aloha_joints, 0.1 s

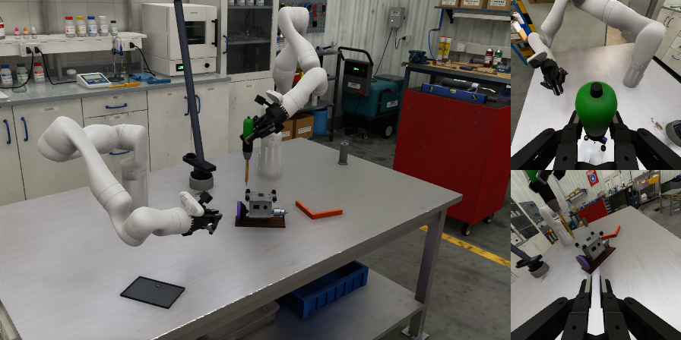R joints -51 75 -50 83 -14 77 100, 478 -274 138, -25 93 -27, 91 13 -40, 11. L joints 18 19 -2 108 -64 66 -60, 364 -50 324, -20 -81 -56, -97 24 0, 34. Camera 1560 -1043 804, -71 61 -36, 64 77 4
[0.318, 0.330, -0.031, 1.885, -1.117, 1.148, -1.053, 0.40, -0.884, 1.306, -0.867, 1.455, -0.244, 1.352, 1.747, 0.13]

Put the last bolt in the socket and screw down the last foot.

[0.288, 0.317, -0.026, 1.964, -1.122, 1.149, -0.979, 0.00, -0.864, 1.248, -0.808, 1.443, -0.256, 1.365, 1.614, 0.13]
